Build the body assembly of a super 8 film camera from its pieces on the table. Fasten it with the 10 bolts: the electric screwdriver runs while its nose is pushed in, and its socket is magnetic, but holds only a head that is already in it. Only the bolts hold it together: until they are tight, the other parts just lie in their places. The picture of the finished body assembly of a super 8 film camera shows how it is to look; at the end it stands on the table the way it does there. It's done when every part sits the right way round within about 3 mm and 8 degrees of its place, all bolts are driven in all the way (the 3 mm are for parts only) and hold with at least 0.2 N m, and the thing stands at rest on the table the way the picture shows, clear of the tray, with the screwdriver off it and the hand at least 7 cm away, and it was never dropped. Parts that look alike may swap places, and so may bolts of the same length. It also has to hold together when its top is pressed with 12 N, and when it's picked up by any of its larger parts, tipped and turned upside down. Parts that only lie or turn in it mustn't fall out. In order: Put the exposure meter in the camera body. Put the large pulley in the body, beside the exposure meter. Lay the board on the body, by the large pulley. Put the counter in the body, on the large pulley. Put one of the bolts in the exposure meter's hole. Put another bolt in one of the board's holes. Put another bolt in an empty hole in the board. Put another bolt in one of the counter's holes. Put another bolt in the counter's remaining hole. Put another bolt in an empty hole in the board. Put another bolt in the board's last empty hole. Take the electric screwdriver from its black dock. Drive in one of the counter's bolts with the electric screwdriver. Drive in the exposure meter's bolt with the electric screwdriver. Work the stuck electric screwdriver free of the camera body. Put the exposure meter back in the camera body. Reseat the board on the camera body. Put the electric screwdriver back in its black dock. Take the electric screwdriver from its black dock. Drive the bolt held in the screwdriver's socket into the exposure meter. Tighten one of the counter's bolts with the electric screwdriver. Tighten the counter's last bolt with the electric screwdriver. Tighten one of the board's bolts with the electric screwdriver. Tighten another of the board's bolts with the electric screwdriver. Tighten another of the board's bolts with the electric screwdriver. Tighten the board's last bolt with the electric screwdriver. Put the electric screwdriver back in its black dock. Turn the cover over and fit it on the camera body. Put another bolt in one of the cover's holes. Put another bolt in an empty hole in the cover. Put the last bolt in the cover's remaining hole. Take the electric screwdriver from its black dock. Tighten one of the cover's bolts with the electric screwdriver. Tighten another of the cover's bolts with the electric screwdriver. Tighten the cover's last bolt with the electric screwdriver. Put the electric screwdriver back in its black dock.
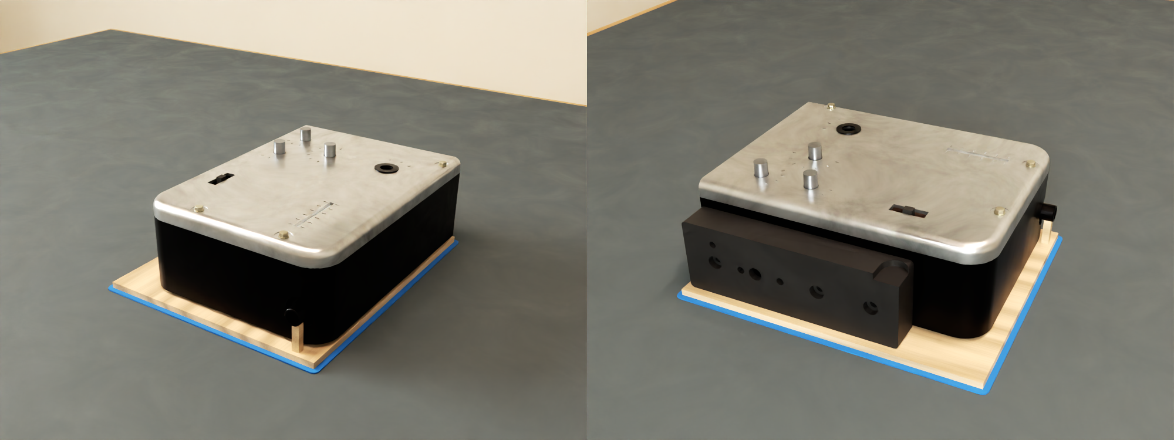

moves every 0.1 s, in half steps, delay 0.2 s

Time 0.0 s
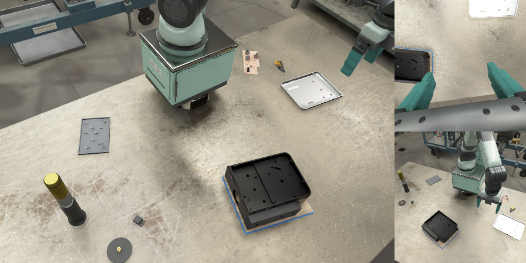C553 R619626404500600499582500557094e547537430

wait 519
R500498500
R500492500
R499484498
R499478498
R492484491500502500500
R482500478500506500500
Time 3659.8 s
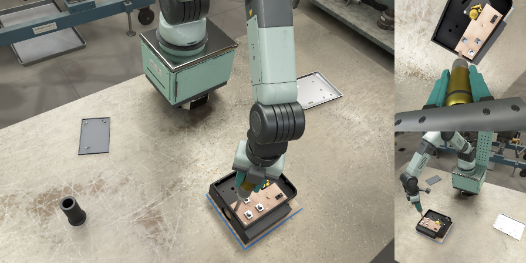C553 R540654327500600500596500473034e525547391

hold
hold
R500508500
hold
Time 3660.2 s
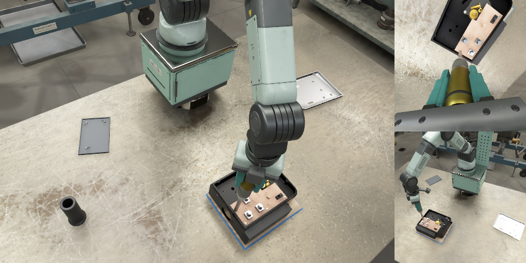C553 R540654327500600500596500473034e525547391

hold
hold
hold
hold
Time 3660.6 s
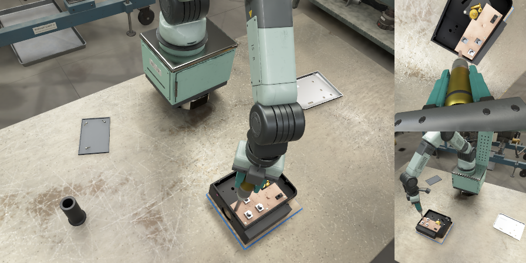C553 R540654326500600500596500473034e526547391

hold
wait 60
R499504503
R499498503
R500496500
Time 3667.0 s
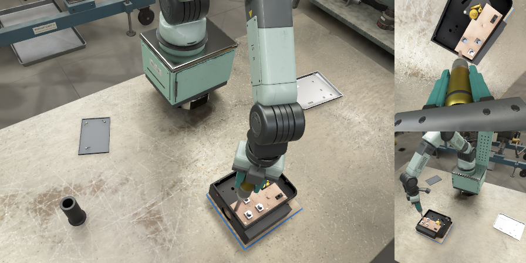C553 R540654326500600500596500473034e526547391

R500498500
R500496500
R500494500
R500492500
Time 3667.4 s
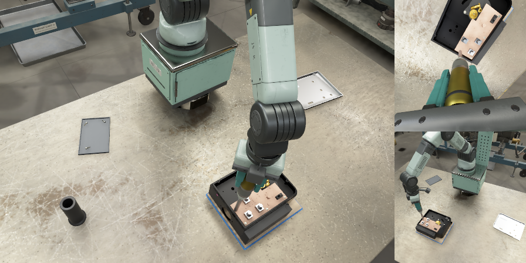C553 R540653327500600500596500473034e525547391

R500490500
R500490500
R500492500
hold
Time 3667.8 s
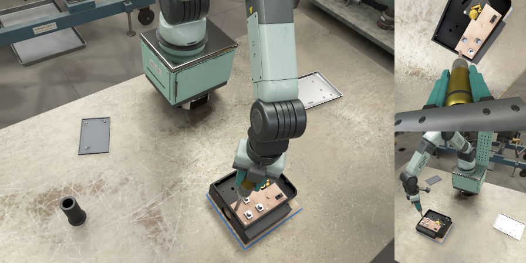C553 R540652327500600500596500473034e525547392

R500496500
hold
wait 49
R500492500
R500484500
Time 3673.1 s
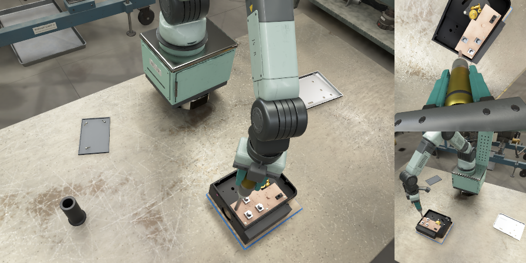C553 R540652327500600500596500473034e525546392

R500470500
R494460499
R479464497
R461472491
